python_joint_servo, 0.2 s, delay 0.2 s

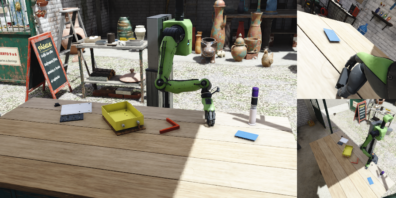R joints -2 33 105 -86 66, 441 -411 781, 0 1 -100, 51 -86 -1, 70, tips 15 4 125, 24 89 125, 6 89 125, -10 40 66. Torso joints 691. Base. Camera 959 -2041 1590, -47 81 -37, 87 49 -3
arm.servo_j([-0.027, 0.574, 1.829, -1.498, 1.145])
arm.gripper.move(0.070)
arm.move_thumb(0.015, 0.004, 0.125)
arm.move_index(0.024, 0.089, 0.125)
arm.move_middle(0.006, 0.089, 0.125)
arm.move_ring(-0.010, 0.040, 0.066)
torso.move(0.691)
base.move(0.000, 0.000, 0.000)

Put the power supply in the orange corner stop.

arm.servo_j([-0.028, 0.571, 1.819, -1.487, 1.145])
arm.move_ring(-0.010, 0.040, 0.067)
